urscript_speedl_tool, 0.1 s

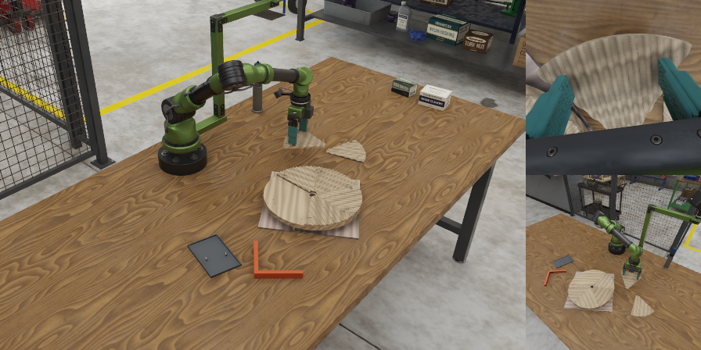R 138 983 1680, -1 100 0, 42 0 91, 88. Camera 1079, 1 57 82, 100 -2 0

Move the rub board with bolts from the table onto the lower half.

speedl(in_tool([-0.056, -0.187, -0.011, -0.02, 0.00, -0.12]), a=5)
rq_move(1)
